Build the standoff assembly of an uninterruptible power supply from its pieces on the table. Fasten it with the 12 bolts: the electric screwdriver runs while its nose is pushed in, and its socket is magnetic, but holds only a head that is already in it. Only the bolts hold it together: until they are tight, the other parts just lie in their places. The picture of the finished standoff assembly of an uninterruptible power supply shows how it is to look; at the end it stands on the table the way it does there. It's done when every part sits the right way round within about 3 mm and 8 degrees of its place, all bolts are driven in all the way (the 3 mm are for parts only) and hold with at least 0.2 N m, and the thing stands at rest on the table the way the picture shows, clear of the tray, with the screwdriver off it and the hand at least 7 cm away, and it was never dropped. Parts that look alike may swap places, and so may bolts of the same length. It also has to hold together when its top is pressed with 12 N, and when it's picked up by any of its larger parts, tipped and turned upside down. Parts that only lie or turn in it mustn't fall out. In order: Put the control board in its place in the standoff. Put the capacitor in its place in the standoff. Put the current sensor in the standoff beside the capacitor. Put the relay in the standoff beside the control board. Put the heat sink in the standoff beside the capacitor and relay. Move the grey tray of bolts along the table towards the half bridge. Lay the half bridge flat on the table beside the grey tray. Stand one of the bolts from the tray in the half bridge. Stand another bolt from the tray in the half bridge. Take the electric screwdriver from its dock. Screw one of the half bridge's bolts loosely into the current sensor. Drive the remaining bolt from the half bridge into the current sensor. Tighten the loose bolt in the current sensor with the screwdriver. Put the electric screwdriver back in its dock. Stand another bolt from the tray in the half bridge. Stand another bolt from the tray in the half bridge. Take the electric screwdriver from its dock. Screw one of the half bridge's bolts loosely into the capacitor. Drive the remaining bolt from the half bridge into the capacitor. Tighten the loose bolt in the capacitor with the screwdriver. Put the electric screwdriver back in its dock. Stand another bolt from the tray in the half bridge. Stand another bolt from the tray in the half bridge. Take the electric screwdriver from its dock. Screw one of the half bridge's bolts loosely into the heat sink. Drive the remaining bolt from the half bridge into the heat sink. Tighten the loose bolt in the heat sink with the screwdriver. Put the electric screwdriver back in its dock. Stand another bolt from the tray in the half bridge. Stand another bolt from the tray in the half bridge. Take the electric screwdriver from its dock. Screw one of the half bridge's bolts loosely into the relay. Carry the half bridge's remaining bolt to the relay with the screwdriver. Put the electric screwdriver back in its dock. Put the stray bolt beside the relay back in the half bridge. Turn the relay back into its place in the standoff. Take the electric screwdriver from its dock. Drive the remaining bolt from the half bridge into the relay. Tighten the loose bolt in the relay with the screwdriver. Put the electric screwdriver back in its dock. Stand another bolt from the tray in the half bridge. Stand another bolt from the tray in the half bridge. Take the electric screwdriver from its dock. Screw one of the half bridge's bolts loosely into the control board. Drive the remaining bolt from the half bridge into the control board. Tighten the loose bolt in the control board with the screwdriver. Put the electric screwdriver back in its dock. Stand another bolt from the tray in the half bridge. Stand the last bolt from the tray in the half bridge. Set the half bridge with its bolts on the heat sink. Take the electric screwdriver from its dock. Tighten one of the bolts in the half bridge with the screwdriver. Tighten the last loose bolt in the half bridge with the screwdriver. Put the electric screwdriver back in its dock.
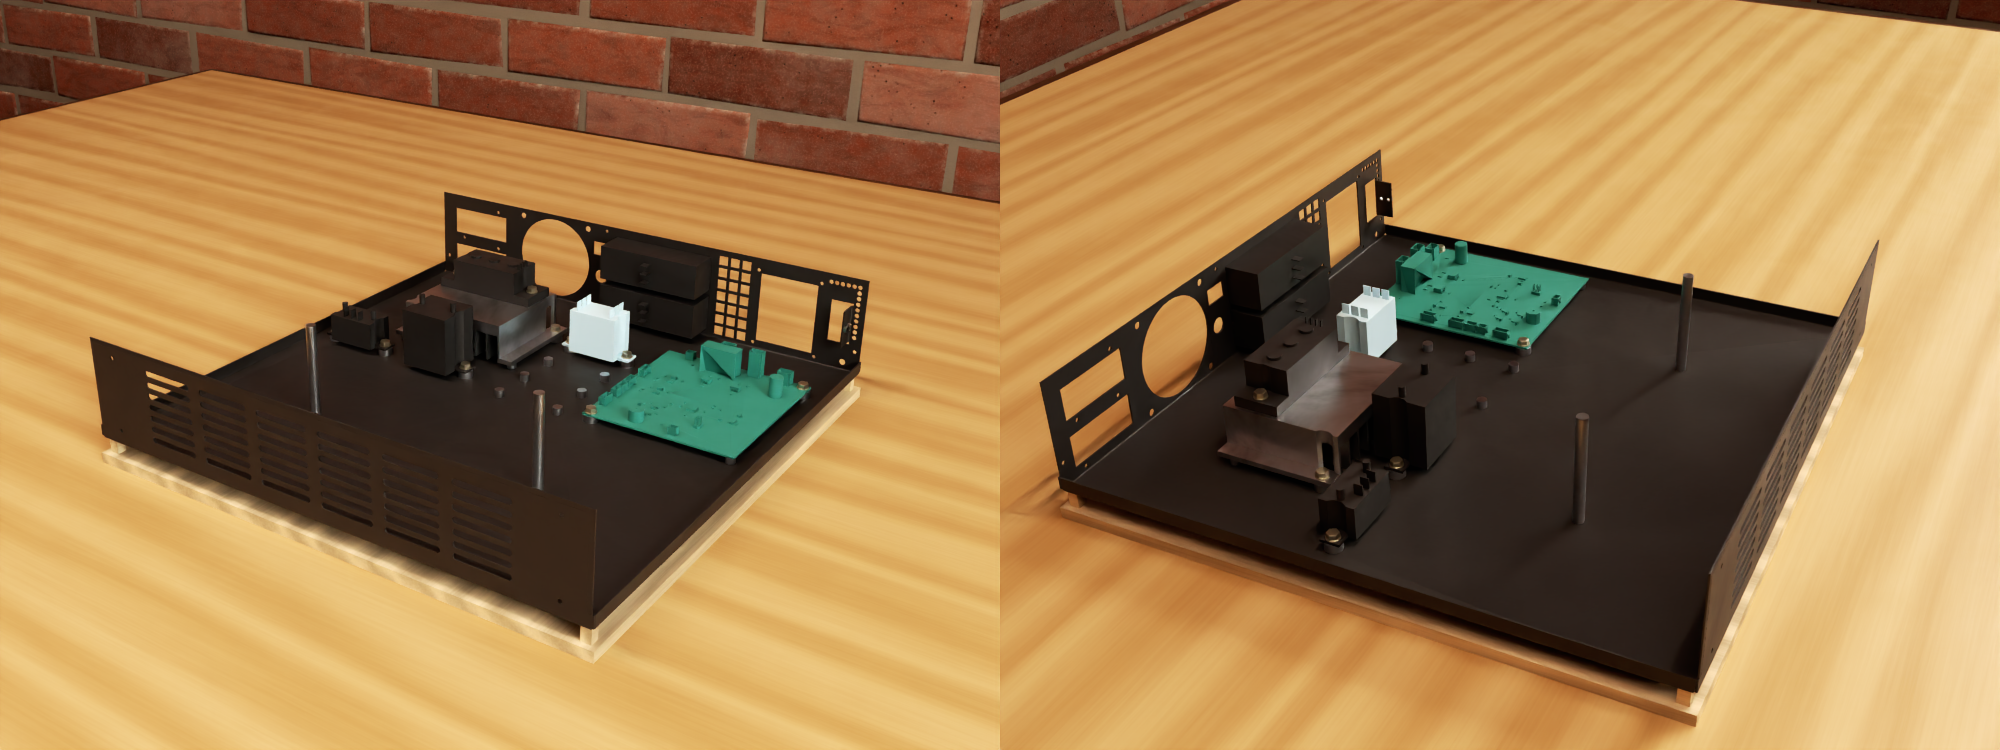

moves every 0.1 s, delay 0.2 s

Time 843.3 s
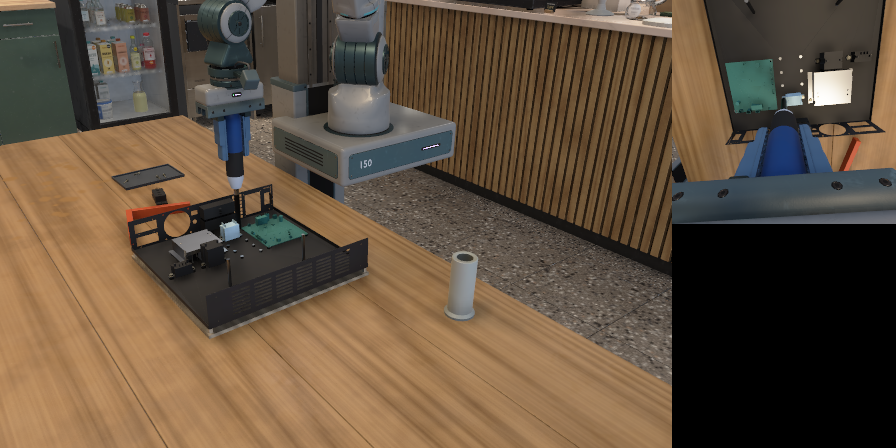C525 R455591510500600499420499440033e502476559

R500502500
R500502500
R500501500
hold
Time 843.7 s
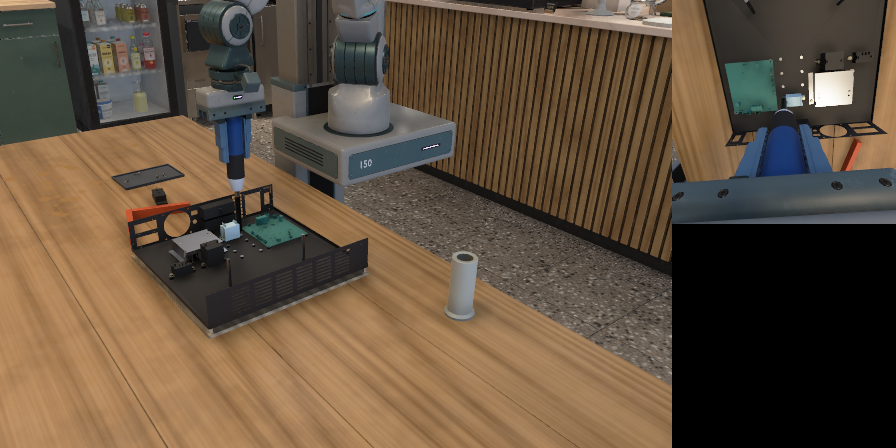C525 R455592510500600499420499440033e502476559

hold
hold
hold
hold
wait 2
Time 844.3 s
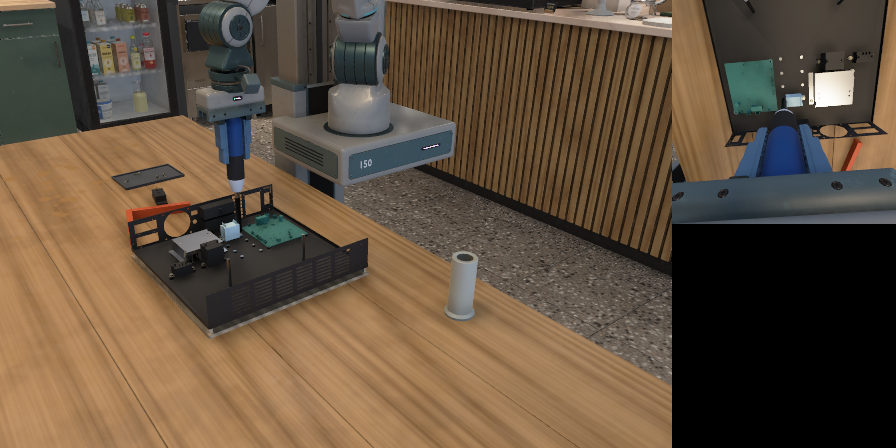C525 R455592510499600499420499440033e502476558

hold
R500501500
hold
R500502500
R500503500
R500504500
R500504500
R500504500
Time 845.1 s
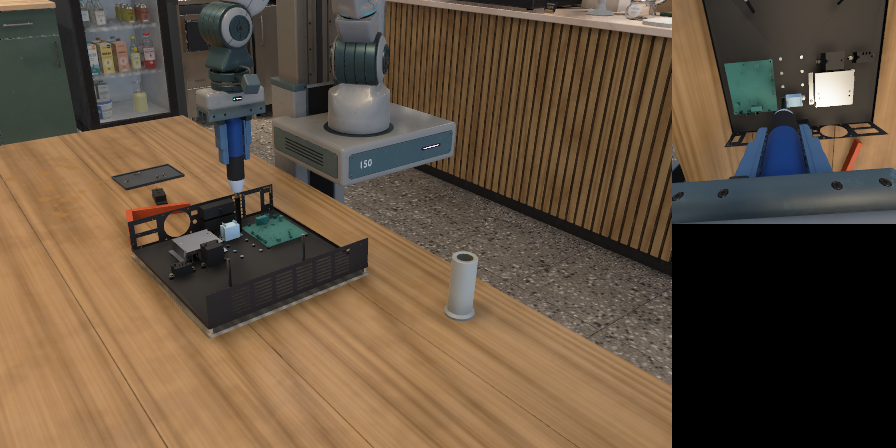C525 R455592510500600499420499440033e502476558

hold
hold
hold
hold
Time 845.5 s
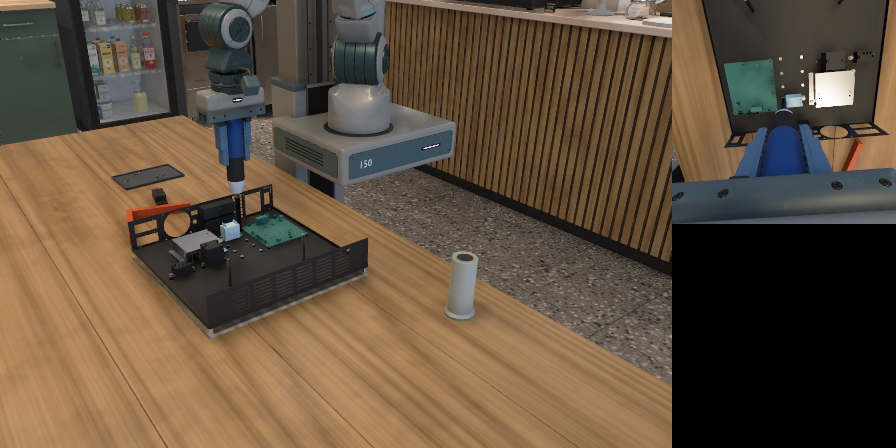C525 R455593510500600499420499440033e502476558

R500504500
hold
hold
hold
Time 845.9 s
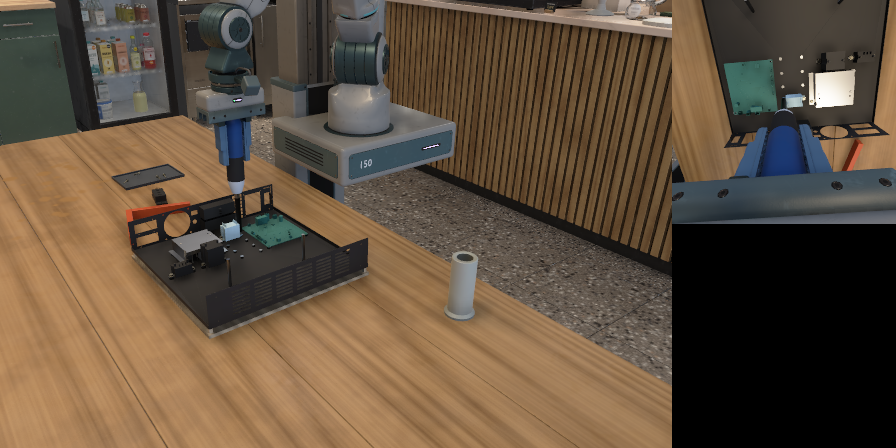C525 R455593510500600499420499440033e502476558

hold
R500504500
hold
hold
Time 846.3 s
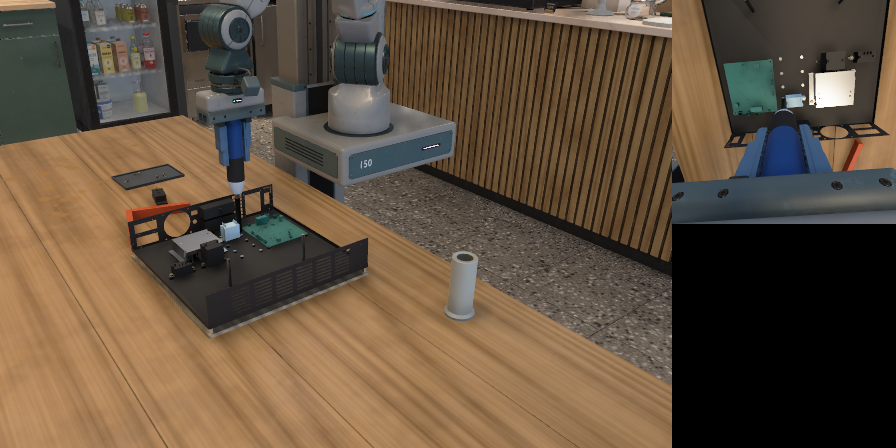C525 R455593510500600499420499440033e502476558

hold
hold
hold
R500505500
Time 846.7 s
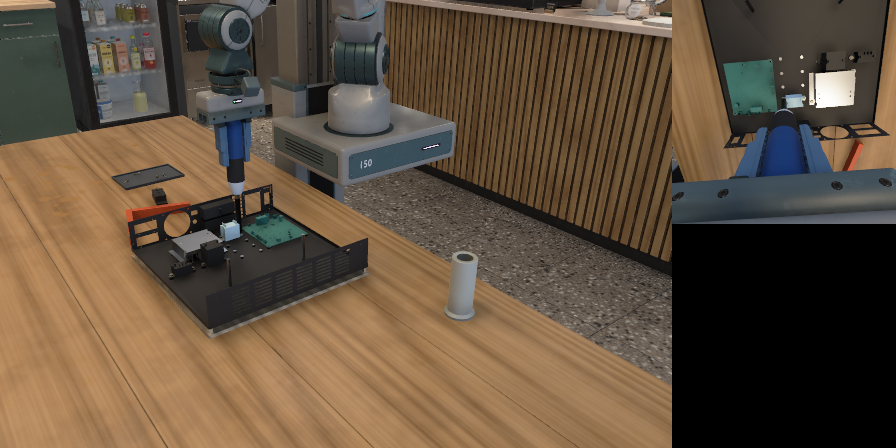C525 R455593510500600499420499440033e502476557

R499504500
hold
hold
hold
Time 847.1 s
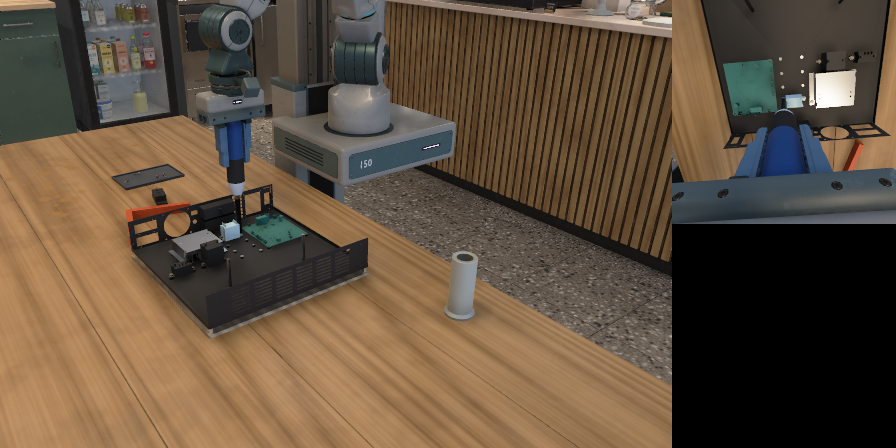C525 R455594510500600499420499440033e502477557

hold
R500504500
hold
hold
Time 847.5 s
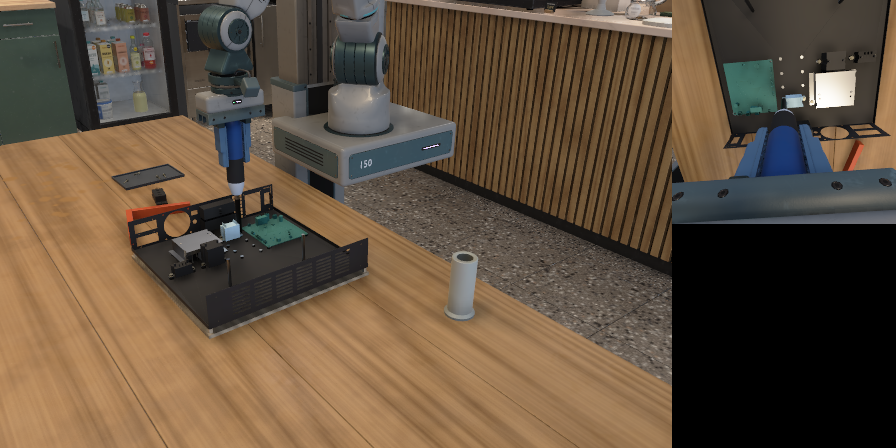C525 R455594510500600499420499440033e501477557

hold
R500504500
hold
hold
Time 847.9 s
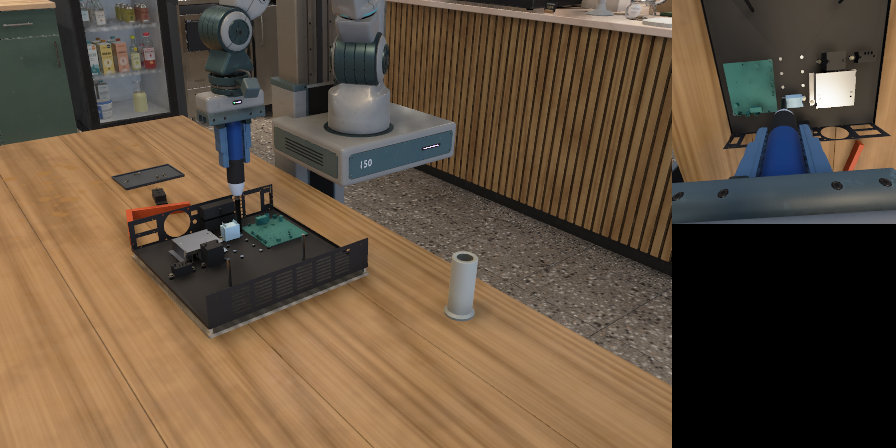C525 R455594510500600499420499440033e502477557

R500503501
hold
hold
R500503500
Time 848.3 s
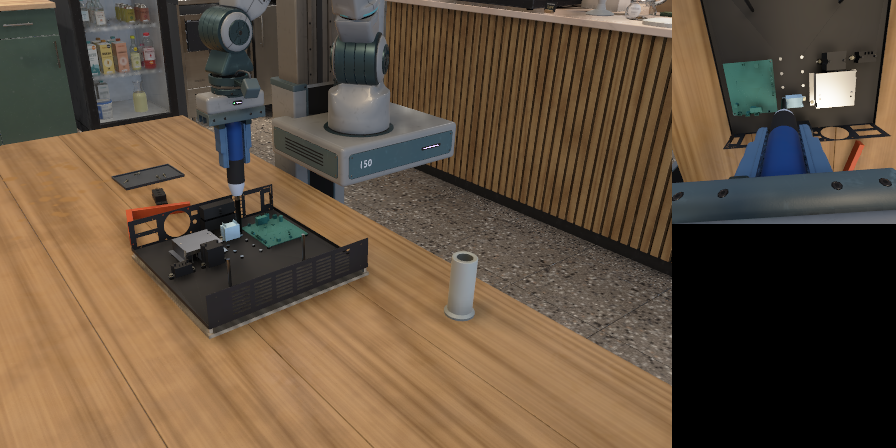C525 R455594510500600499420499440033e502477557

hold
hold
hold
hold
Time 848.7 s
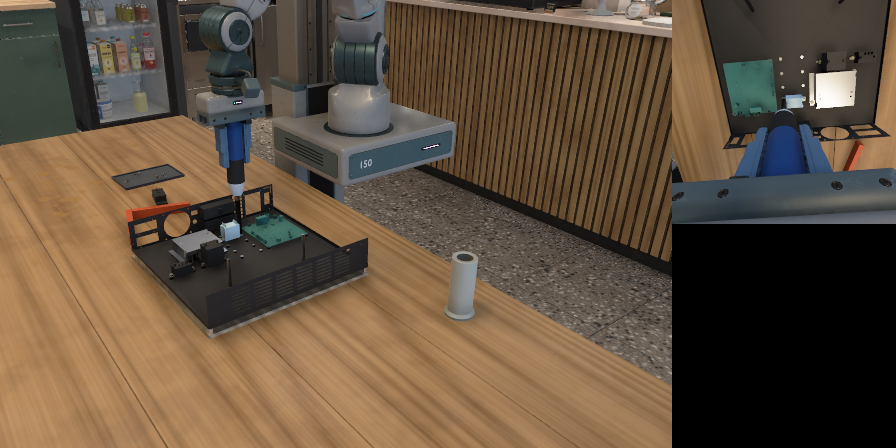C525 R455594510500600499420499440033e502477557

hold
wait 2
R500500500
R500496501
R500489501
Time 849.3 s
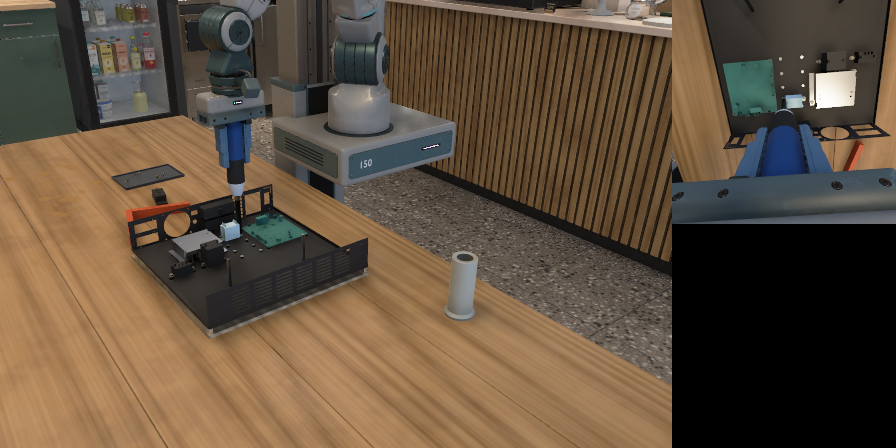C525 R455594510500600499420499440033e502477557

R500480500
R500470500
R500468500
R496469498
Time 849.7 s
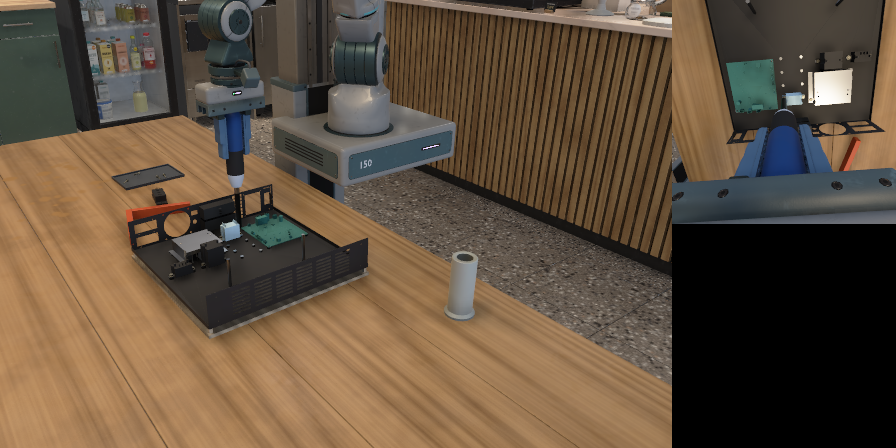C525 R455588510500600499420499440033e503475560

R491472493
R484482487500499500500
R478495482
R481508485
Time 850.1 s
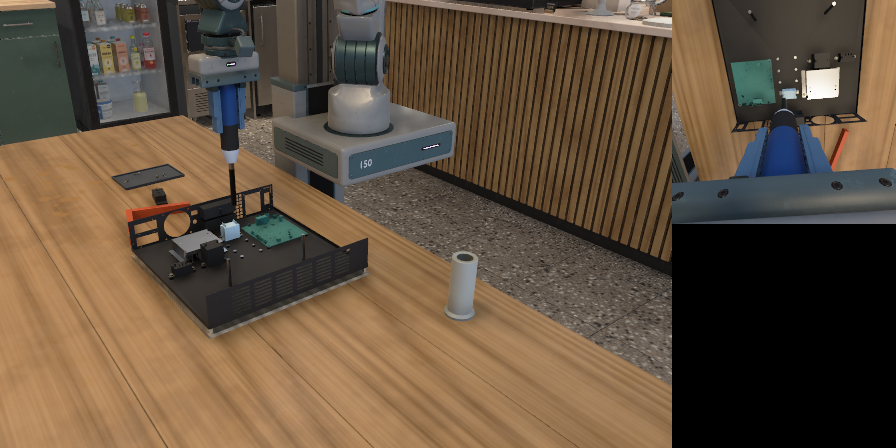C525 R453577508500600499420499440033e504473565

R490516492
R498517499
R501513502
R500507501
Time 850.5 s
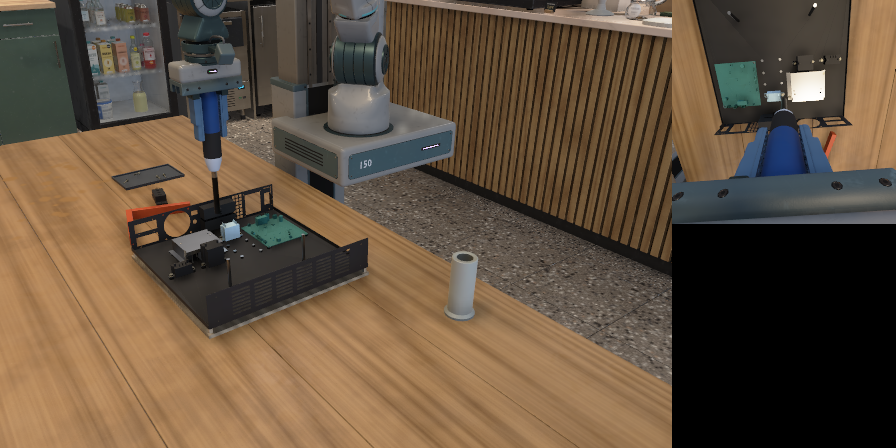C525 R447580503500600499420499440033e501476558

R500502501
hold
hold
hold
hold
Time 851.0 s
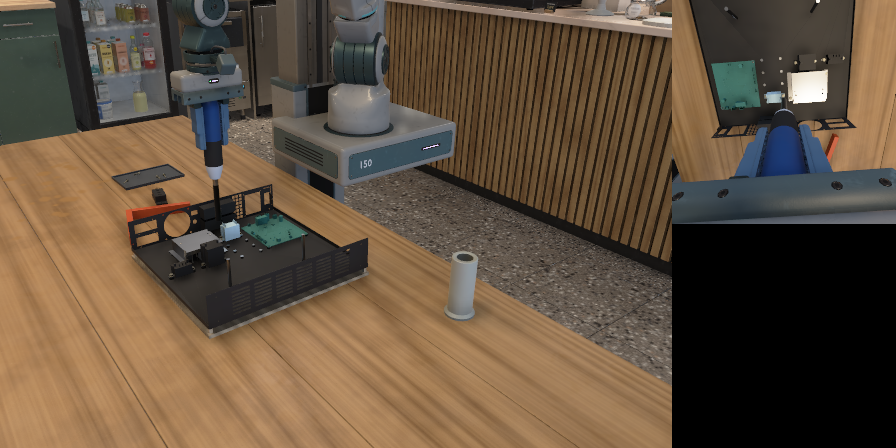C525 R447583504500600499420499439033e500477557

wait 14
R500500500
R501502500
R501505500
R501508500
R501511501
R500513501
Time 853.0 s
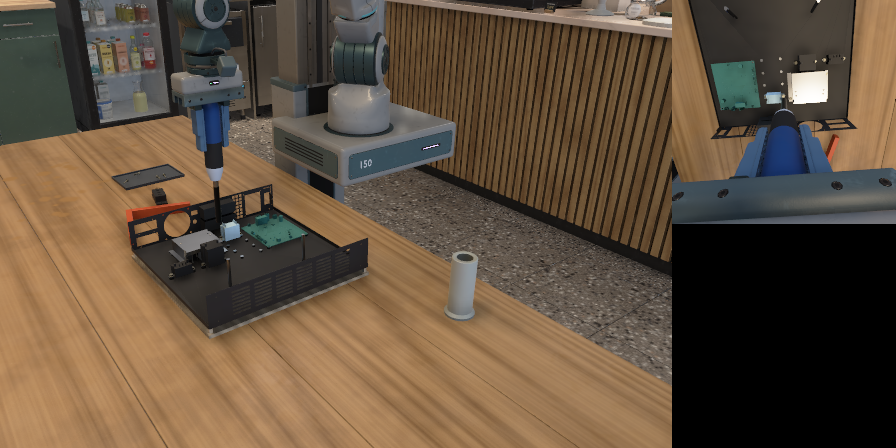C525 R447584504500600499420499440033e500477556

R500511501
R500508501
R501505500
R501504500
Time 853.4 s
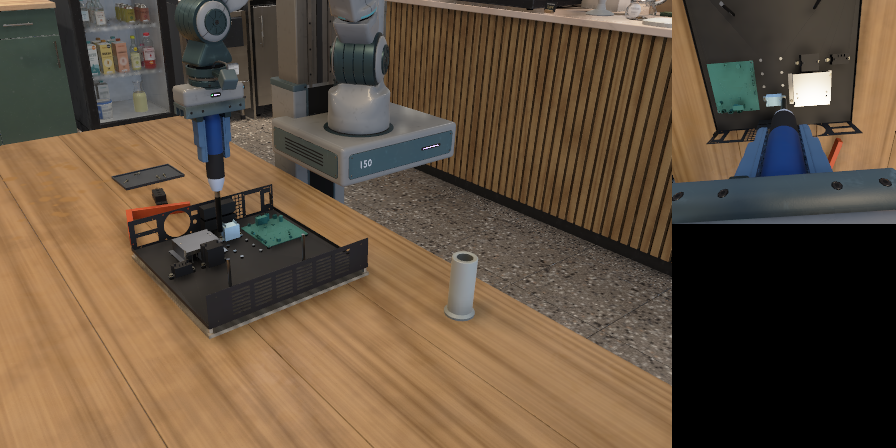C525 R447589504500600499420499439033e499479554

R501503500
R500503500
R500503500
R500505500
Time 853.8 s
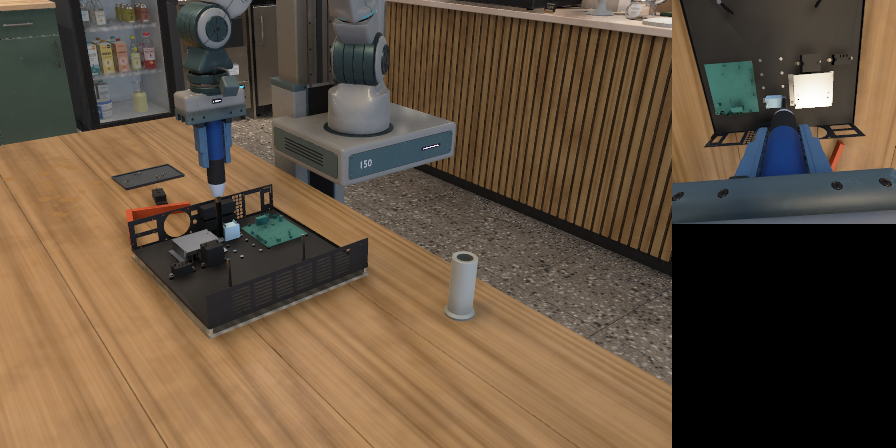C525 R447592504500600499420499439033e498479553

R500505500
R500505500
hold
R500503500
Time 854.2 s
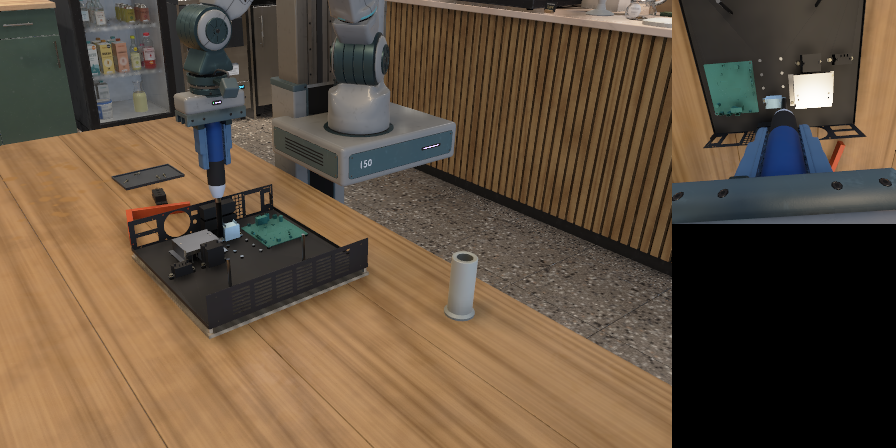C525 R447593504500600499420499439033e498480552

hold
R500503500
hold
hold
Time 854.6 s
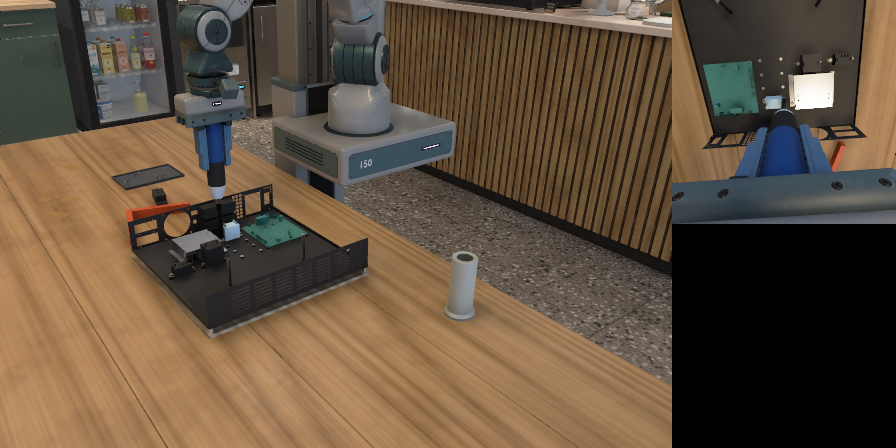C525 R447593504500600499420499439033e498480552

hold
hold
R500503500
hold
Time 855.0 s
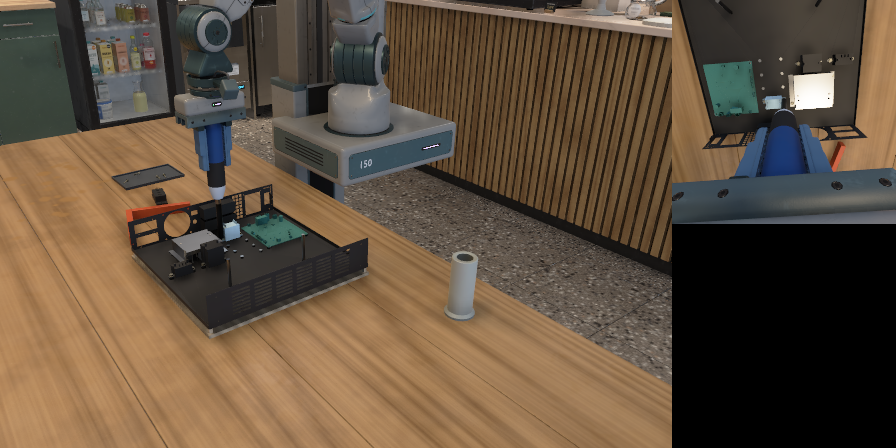C525 R447593504500600499420499440033e498480552

R501503500
R501503500
hold
R500503500
